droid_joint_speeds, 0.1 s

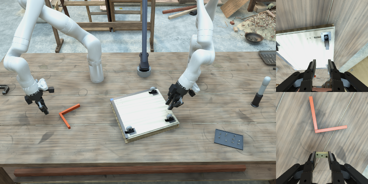R joints -55 40 -29 97 12 53 141, 441 -562 867, 0 16 -99, 88 46 8, 32. L joints 19 24 10 114 -45 41 -78, 459 123 918, 8 -42 -90, 98 21 -1, 32. Camera 1311 -56 1812, -73 1 -69, 1 100 0

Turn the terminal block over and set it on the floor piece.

[-0.07, -0.05, -0.13, -0.03, -0.52, 0.38, -0.33, 1.00, -0.40, -0.03, -0.27, 0.08, -0.42, 0.22, 0.80, 0.71]
